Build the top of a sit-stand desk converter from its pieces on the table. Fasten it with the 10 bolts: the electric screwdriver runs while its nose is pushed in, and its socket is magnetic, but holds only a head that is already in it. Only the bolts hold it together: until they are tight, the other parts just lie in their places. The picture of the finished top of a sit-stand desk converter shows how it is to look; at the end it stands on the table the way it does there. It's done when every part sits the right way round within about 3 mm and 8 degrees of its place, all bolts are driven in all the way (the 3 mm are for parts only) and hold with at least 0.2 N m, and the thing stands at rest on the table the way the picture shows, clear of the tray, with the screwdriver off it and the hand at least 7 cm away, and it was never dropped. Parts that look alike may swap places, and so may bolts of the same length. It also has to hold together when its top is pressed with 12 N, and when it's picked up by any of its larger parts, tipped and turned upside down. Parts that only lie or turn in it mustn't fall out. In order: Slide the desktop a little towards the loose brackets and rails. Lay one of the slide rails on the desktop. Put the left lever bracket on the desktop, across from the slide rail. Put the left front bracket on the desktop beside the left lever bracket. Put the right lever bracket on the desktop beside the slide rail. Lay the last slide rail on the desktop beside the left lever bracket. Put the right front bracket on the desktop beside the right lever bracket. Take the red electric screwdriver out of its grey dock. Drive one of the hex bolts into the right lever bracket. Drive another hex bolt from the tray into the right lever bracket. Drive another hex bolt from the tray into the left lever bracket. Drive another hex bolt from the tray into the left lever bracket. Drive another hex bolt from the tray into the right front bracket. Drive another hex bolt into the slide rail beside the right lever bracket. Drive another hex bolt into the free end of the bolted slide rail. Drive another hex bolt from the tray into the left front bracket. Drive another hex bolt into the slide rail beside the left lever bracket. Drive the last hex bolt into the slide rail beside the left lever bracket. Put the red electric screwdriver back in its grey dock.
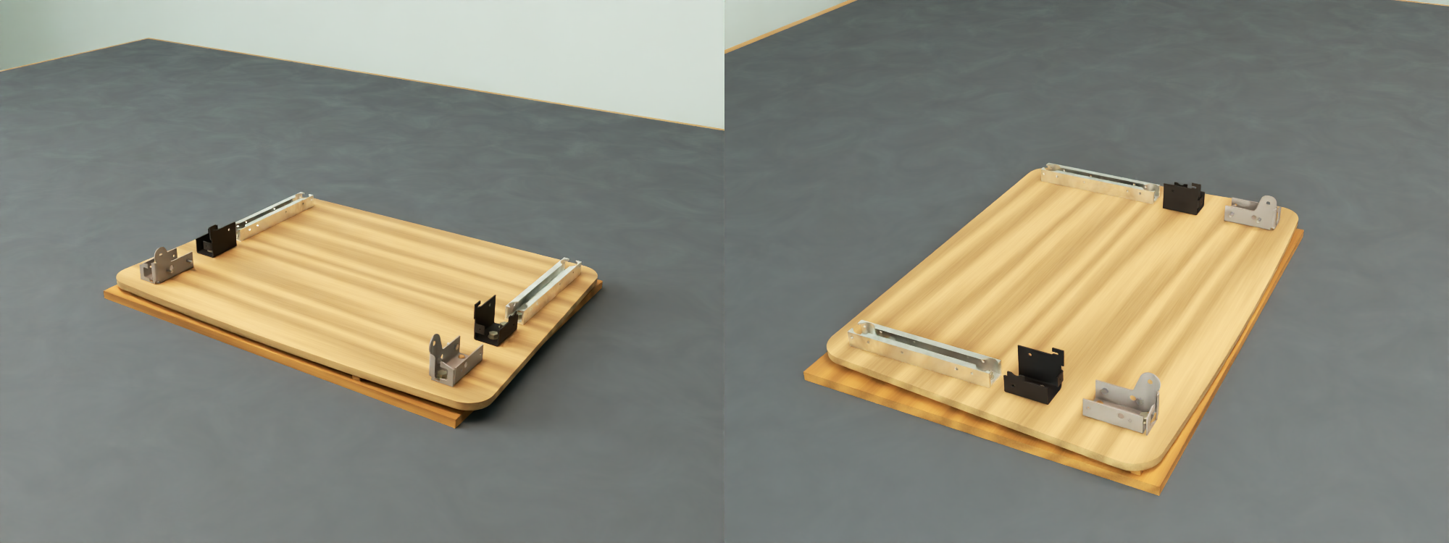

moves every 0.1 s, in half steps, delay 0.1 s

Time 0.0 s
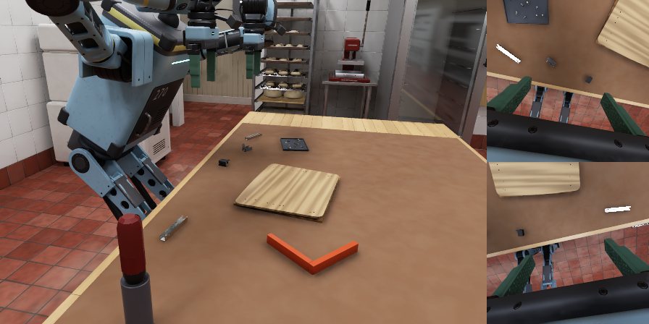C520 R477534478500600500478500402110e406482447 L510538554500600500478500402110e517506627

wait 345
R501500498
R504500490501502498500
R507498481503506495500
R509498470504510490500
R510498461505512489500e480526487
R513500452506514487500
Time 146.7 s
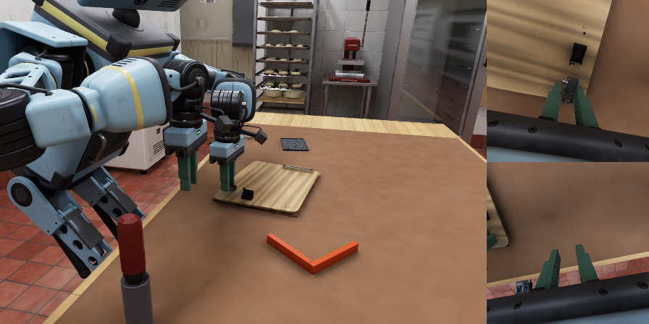C520 R474578424500600500477500403026e418535372 L493600467501600500462501407021e497548544

L500502500
hold
hold
L500500500
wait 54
Le502494501
L500502500
L500506500
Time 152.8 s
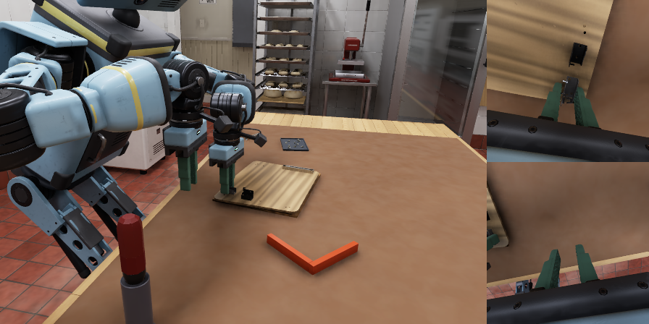C520 R474578424500600500477500403026e418535372 L492601467501600500462501407021e497548544

L499510502501500498500
L499508502
L498506499
L498504499
L500504500
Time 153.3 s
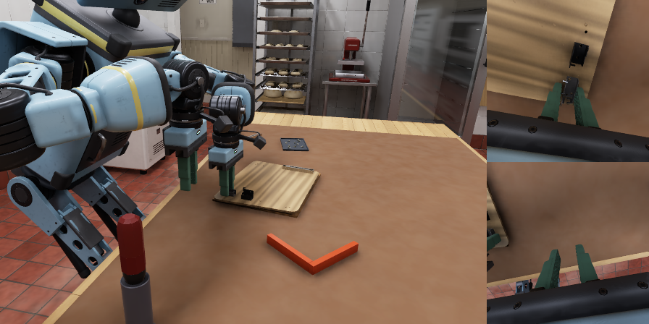C520 R474578424500600500477500403026e418535372 L492602467502600501462501407021e497549544

hold
hold
L500504500
hold
hold
hold
hold
hold
hold
hold
hold
hold
hold
L500502500500500500497
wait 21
L500502500500500500510
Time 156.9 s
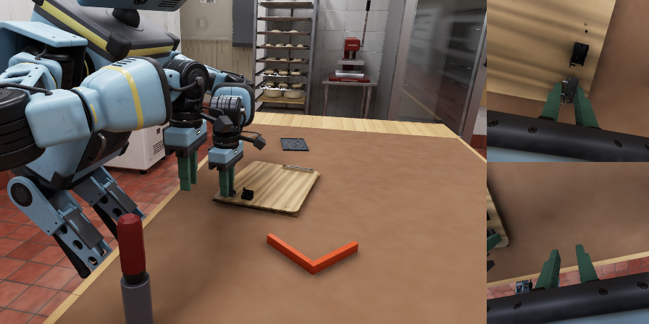C520 R474578424500600500477500403026e418535372 L492603467502600501462501407021e497549544

hold
hold
hold
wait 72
R500496500
R497488501 L500496500
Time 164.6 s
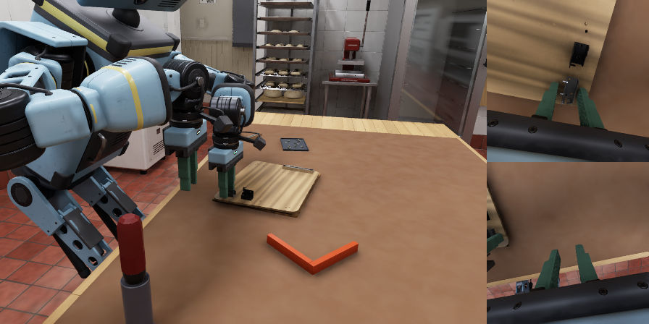C520 R474578424500600500477500403026e418535372 L492603467502600501462501407031e497549544

R497474501 L500488500
R498454499e507478500 L499476497
R498434499 L499464497e505478496
R498420499 L500454500
R500416500 L500450500
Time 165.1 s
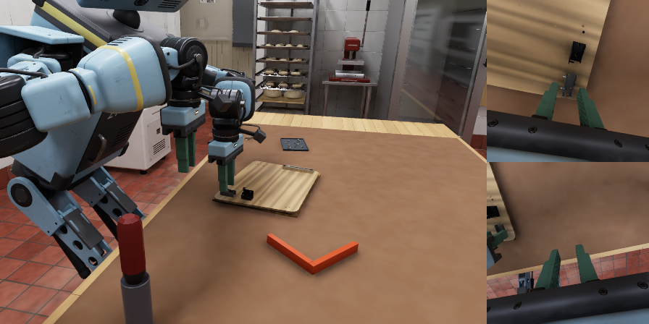C520 R473566423501600500477500403026e419530372 L492597467502600501462501407031e497547543

R500426500 L499462502
R500436500e511464505 L500470500
R500454500 L500486500
R502472501e505476503
R502490501 L500502500
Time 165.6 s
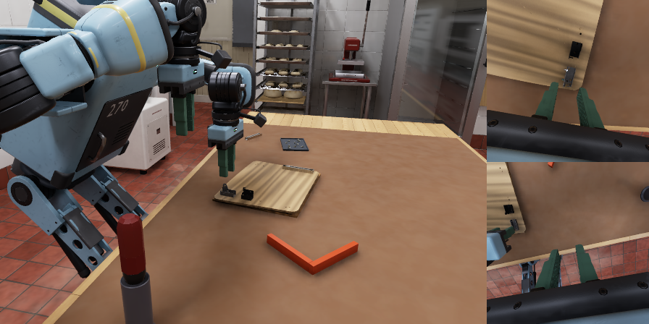C520 R473549424500600500477500403026e422522373 L492589467502600501462501407031e498541543

hold
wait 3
B500499500
B500496500
B500490500
B500483500
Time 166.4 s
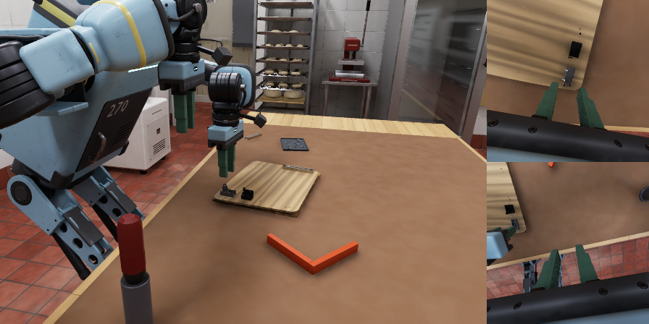C520 R473548423500600500477500403026e422520371 L492589466502600501462501407031e498541541

B500478500
B500474500
B500470500
B500467500
B500466500
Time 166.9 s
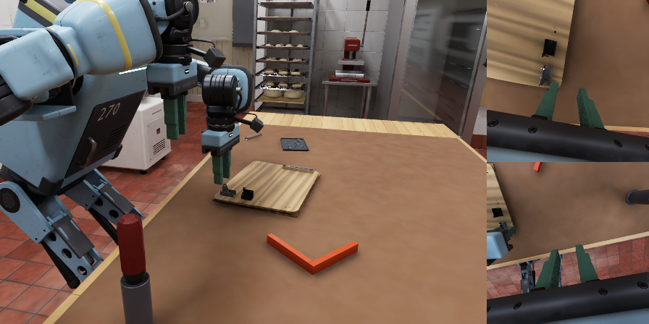C520 R470548409500600500477500403026e418520356 L489589452502600501462501407031e494541526

B500465500
B500466500
B500467500
B500470500
B499473500
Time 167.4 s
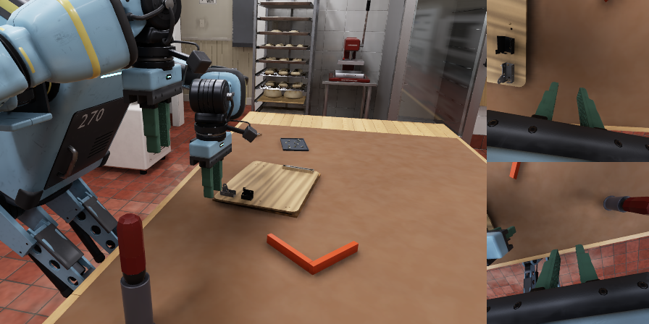C520 R467548392500600500477500403026e415520342 L485589436502600501462501407031e491541512

B499478500
R499498502 B500483500
B500489500
B500495500
hold
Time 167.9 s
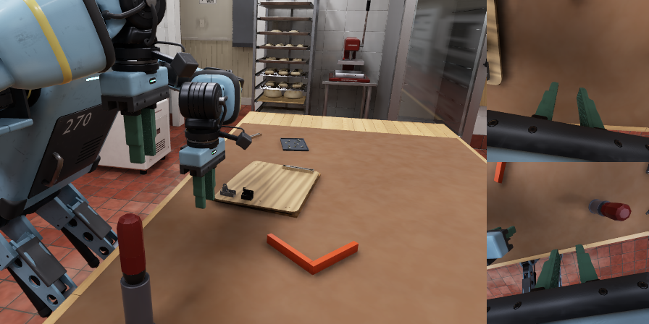C520 R464548381500600500477500403026e412520330 L482589424502600501462501407031e488541500

hold
hold
hold
hold
hold
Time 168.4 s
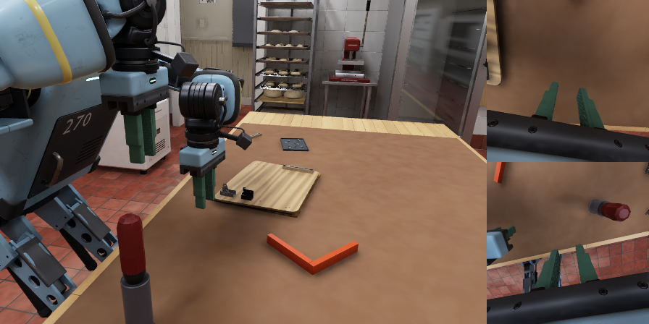C520 R464548381500600500477500403026e412520331 L482589425502600501462501407031e488541501

hold
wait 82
R498498499500500500518
R498490492500502500500e490490496
R494480482500506500500e482480496
R489466468500510500500 Le500500500
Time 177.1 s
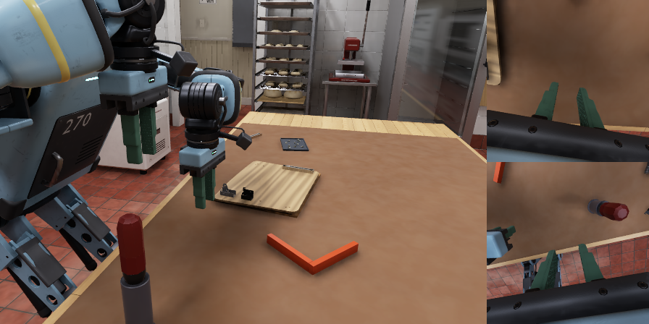C520 R463547380500600500476500403044e410518330 L482589425502600501462501407031e488541501

R485456451500514500500e467484492
R479454438500518500500 Le503506499
R473456425500522500500e445488490
R468480415499524502500
R468494410500526500500e425496489
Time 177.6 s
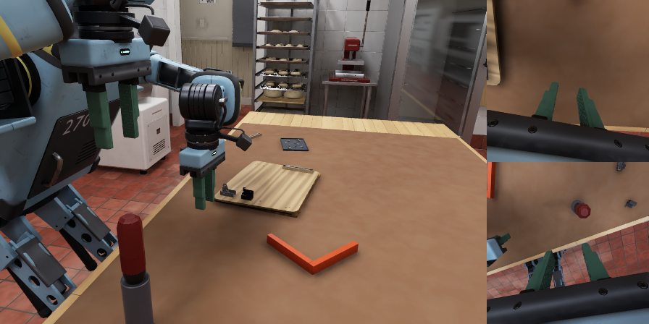C520 R458536364500600500461500408044e397516327 L482589425502600501462501407031e489541501

R468518410500526500500
R467532412500526500500
R468546415499526502500
R468550417500524500500
R470558423498522499500e441524504
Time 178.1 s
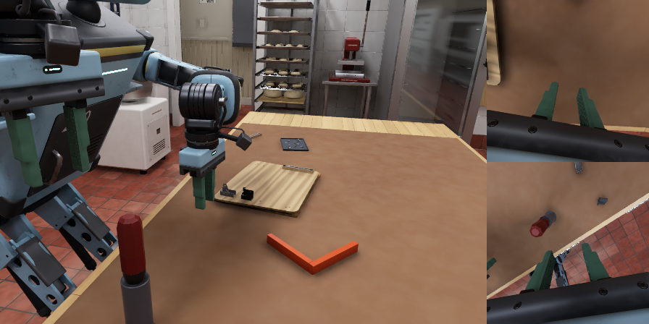C520 R450542342500600501441500419044e381519326 L482589425502600501462501407031e488541501

R470564426498522499500
R473572432500520500500
R475578440500518500500
R479586447500516500500
R480590452498514499500e473510507
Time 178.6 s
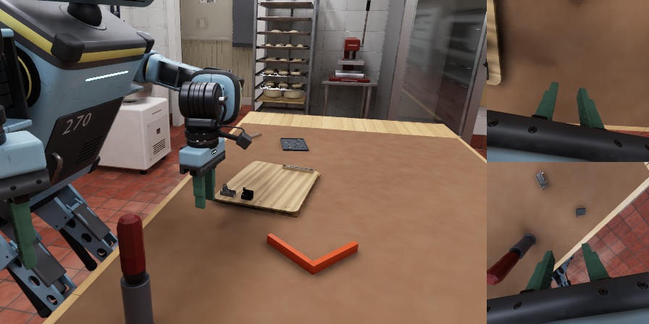C520 R442561323500600501426501432044e367523328 L482589425502600501462501407031e488541501

R482590456498512499500
R485584463500510500500
R490576470500510500500
R492570479
R497554489498504499500
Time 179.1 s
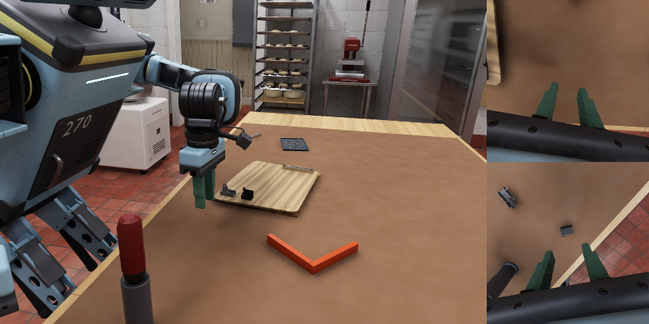C520 R437584311500600501419500441044e363525329 L482589425502600501462501407031e489542501

R501538494
R503522499
R502510501
R502504501
hold
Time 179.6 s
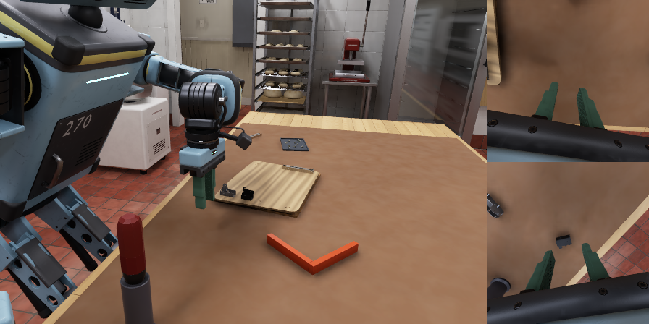C520 R437594310500600500418500443044e364525329 L482589425502600501462501407031e489542501

hold
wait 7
R500504500
R503508499500498500500
R504516500
R506524501500498500500
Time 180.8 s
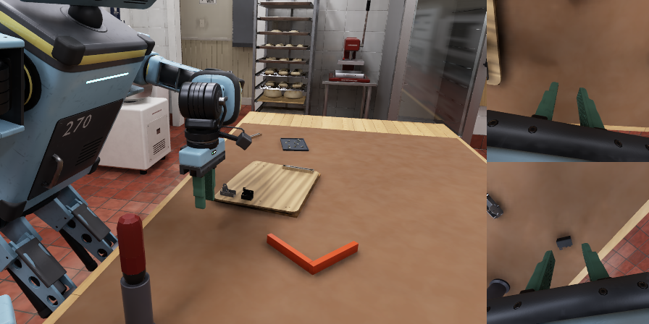C520 R438595310500600500419500442044e364525328 L482589425502600501462501407031e489542501

R506528501
R506530501500498500500
R504528500
R503524499
R502516501
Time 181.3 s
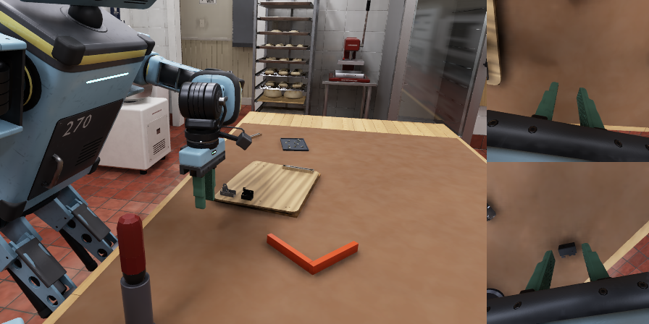C520 R439603310500600500419500441044e367526328 L482589425502600501462501407031e489542501

R500510500
R500506500
hold
hold
R500498500500500500497
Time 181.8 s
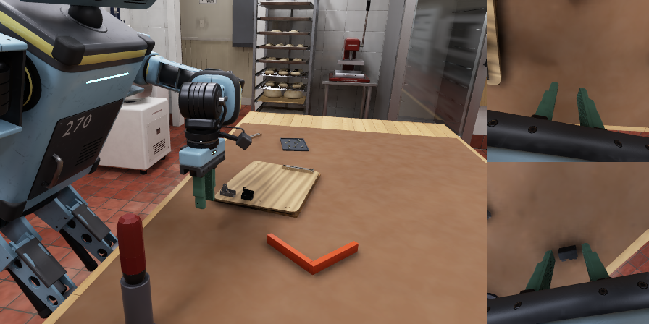C520 R439605310500600500419500441044e368527328 L482589425502600501462501407031e489542501

hold
R500500500500500500497
hold
R500500500500500500497
hold
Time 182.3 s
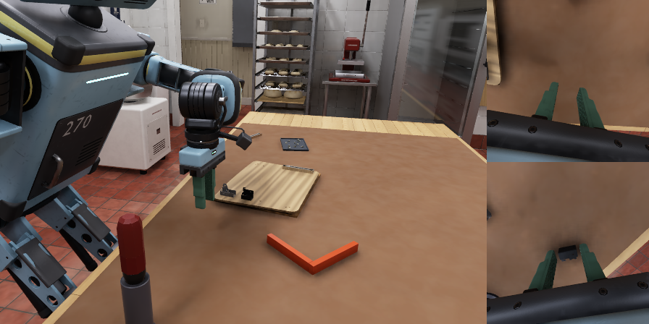C520 R439605310500600500419500441035e368526328 L482589425502600501462501407031e489542501

R500500500500500500497
hold
R500500500500500500497
hold
R500500500500500500497
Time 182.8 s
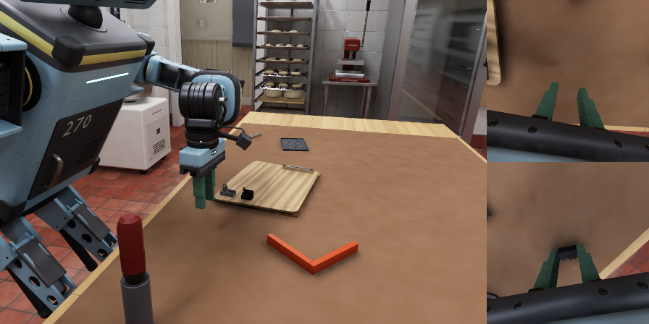C520 R439605310500600500419500441029e368526328 L482589425502600501462501407031e489542501

hold
R500500500500500500497
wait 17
R501496498 L502498504496500500500
R501490498 L505494510491500499500
R500478500 L510488518483500497500
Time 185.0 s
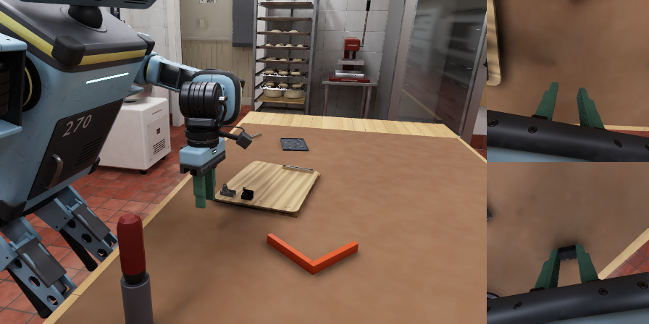C520 R439604310500600500419500441027e368526328 L483588425502600499462499407031e489542501

R498466499 L513484524476500497500
R498448499 L518482532470500496500
R500432500 L522480537465500495500
R501418503 L524476538463500496500
R499410502 L522476537463500496500
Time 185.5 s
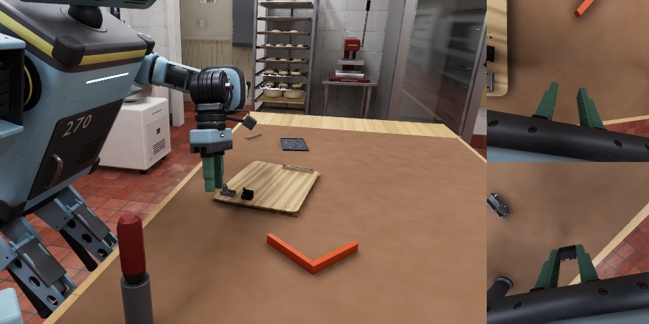C520 R439590310500600500419500441027e366525328 L487584433506596472462476411031e493546521

R500404500 L522476537464500494500
R502402501 L524474538464500494500
R509406512500502500500 L524474541463500496500
R515414526501504498500 L523474542463500496500e472518600
R522428544505506496500 L523474542464500494500
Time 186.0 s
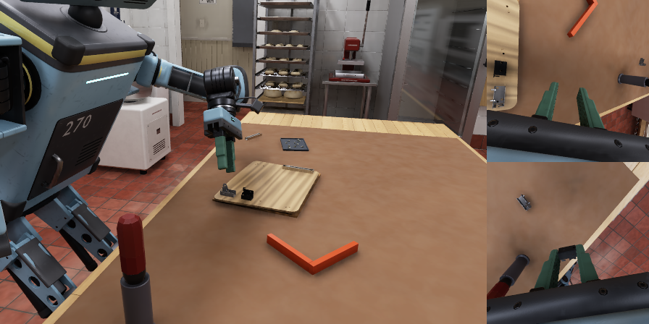C520 R440564312501600500419501442027e365523328 L494576444510580441460449424031e490553548

R528444562508506495500 L522472541464500494500
R535460577506508494500 L521472543463500496500
R540468588507510493500 L521470543463500496500
R543474594510512492500 L520472540464500497500
R545480595511512490500 L520474536464500497500
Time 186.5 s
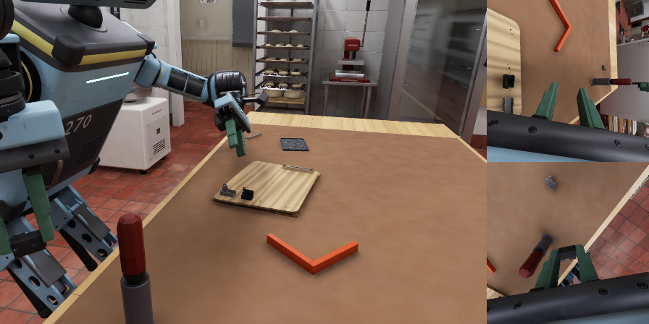C520 R449551331507600506415509448027e372523327 L499568456513554417457428446031e479557573

R548488595511512490500 L520480524470500496500
R546494594510512492500e542496497 L518488509477500495500
R545500595511512493500 L515498491485500498500
R547502596512512491500 L511506478493500500500
R548502597511510490500e556498501 L504508479497500501500
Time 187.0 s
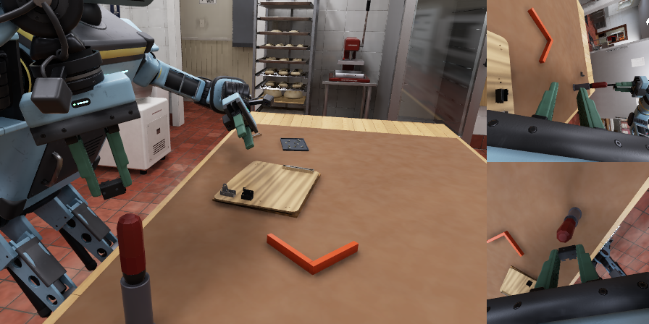C520 R462549358516598514411521460027e384523326 L504565458514534407455419463031e471559582

R548500597511510490500 L502504485e510510487
R547502599512512491500e566496507 L502504492
R547504599511512493500
R547500596512510491500
R544506597511510493500e571498518
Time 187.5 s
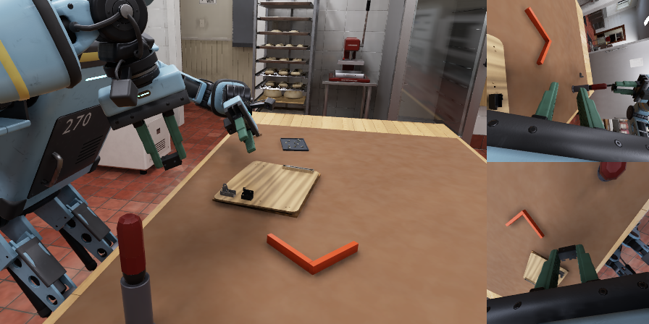C520 R475549385526594521409531472027e402523328 L505566455515534407455419464031e472560579

R544506597511512493500
R545510595511512493500
R548516595514510492500
R548516595514510492500e573506538
R546520594511510493500
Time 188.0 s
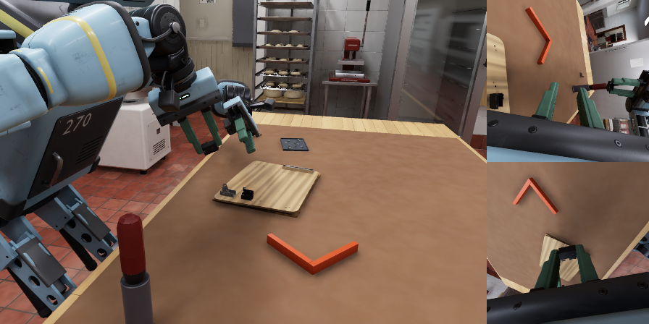C520 R488553412534590529409539486027e423524335 L505566455515534407455419463031e472561579

R543524590511510493500
R544530585511510493500
R546536582511510493500
R544538574510508495500e549524546
R539540563509506496500
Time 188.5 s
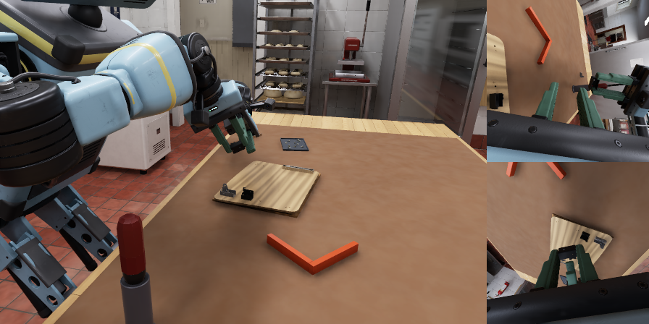C520 R501562438542584535411545500027e444530351 L505566455515534407455419463031e473561579

R530536547508504495500
R522532530
R515520514
R509512505
hold
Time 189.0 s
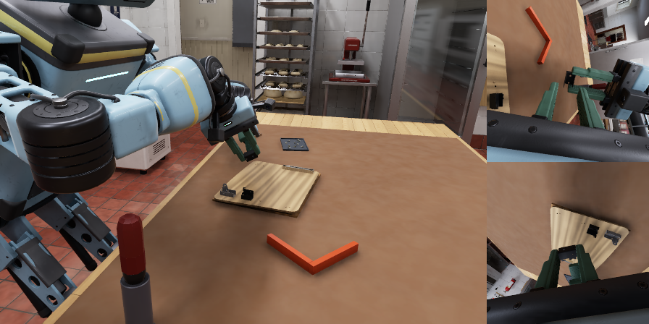C520 R506569445544582536412547503027e449534356 L505566455515534407455419463031e473561579

hold
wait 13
L501500498
L501502494
L504504486
L505506480499500502500
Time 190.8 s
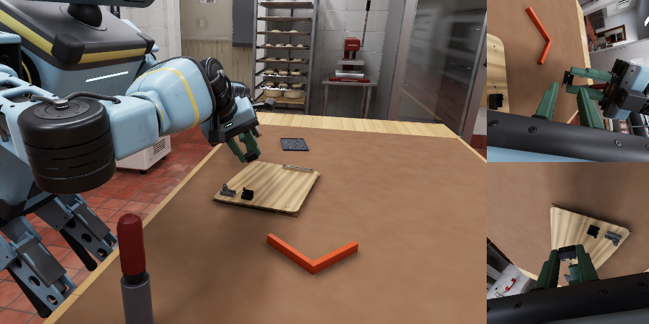C520 R506569445544582536412547503027e449535356 L505566454514534407455419464031e473562577

L506508478
L506508475
L506508475
L503506476
L503506480
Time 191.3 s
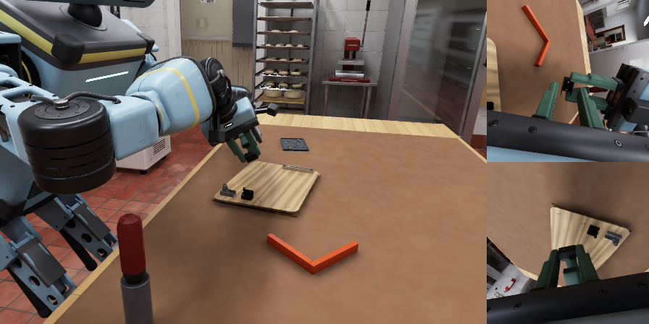C520 R506569445544582536412547503027e449535356 L506568449514533407455418464031e475564572

L503506488
L502504492
L500502496
hold
hold
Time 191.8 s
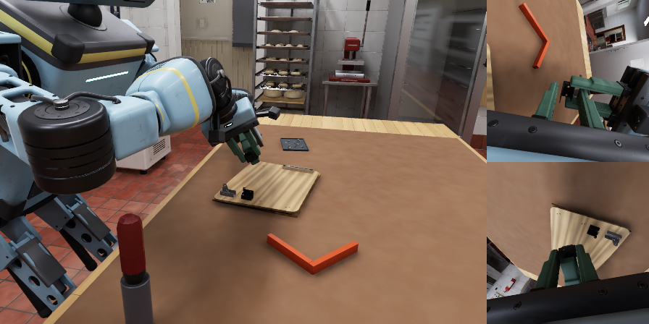C520 R506569445544582536412547503027e449535356 L507569445514533407455418464031e476566569

L500500500500500500497
hold
L500500500502500501497
hold
L500500500500500500497
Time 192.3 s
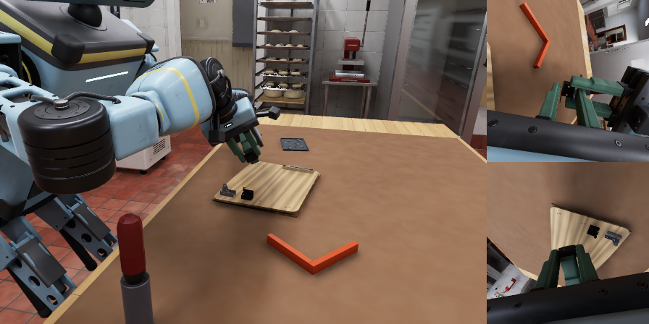C520 R506569445544582536412547503027e449535356 L507569445514534407456418463025e476565569

hold
L500500500500500500497
hold
L500500500500500500497
hold
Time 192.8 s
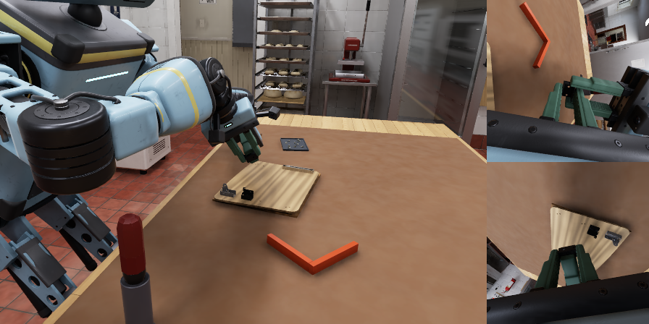C520 R506569445544582536412547503027e449535356 L507569445514534407456418463017e476565569

L500500500500500500497
hold
L500500500500500500497
hold
L500500500500500500497
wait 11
R500500500500500500513
hold
hold
hold
hold
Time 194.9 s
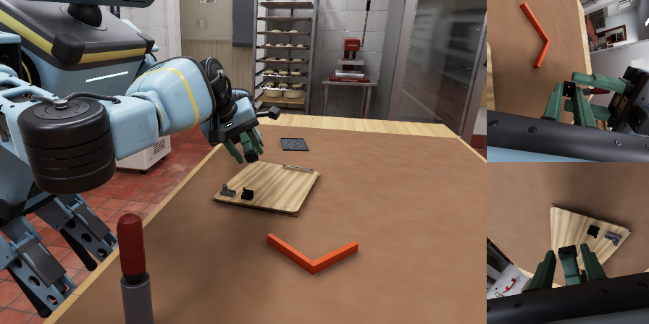C520 R506569445544582537412547503040e449535356 L507569445514534407456418463017e476565569

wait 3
R498498499
R495492497
R491484492
R484474488
R479464485e490474482 L501498503
R477458484 L500498507
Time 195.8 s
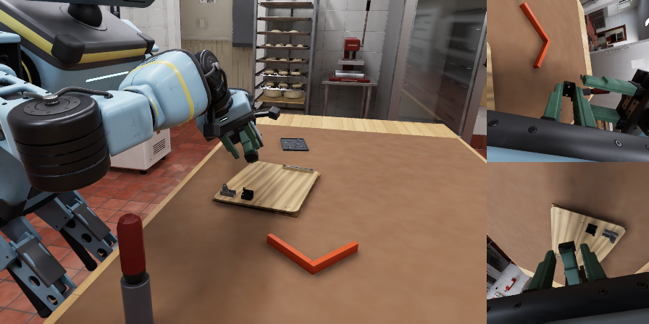C520 R504564443545582537412547503040e448533355 L507569445514534407456418463017e476565569

R479462485 L497496512
R485470486 L498492518500502496500
R489484491 L500498523505504491500e495476523
L501500529509508485500
L503504530513512480500
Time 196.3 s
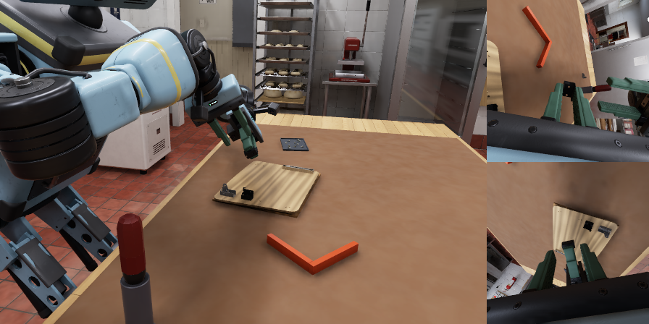C520 R499556440545582537412547503040e445528351 L507568450514536408451421462017e476564572

L507508527516514474500
L508508526518516471500
L508510526519516472500
L509510527519516472500
L510508525518516471500
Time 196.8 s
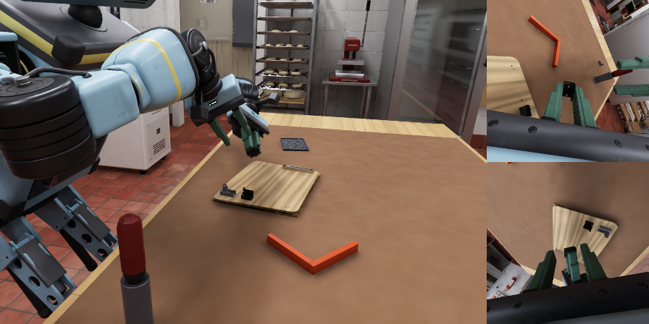C520 R499557440544582537412547503040e445528351 L508570458512547412428443460017e476557577

L510508522517516473500
L509510524517516473500
L508510526517518473500
L508508526518520474500
L508508526517522475500
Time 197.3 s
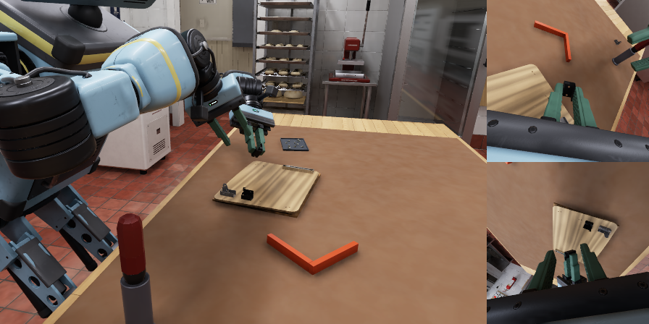C520 R499557440544582537412547503040e445528351 L511573465512558419410471467017e476552580

L508510526517522475500
L508512526517522475500
L509512524517522475500
L509510524516524477500
L510508525518524478500
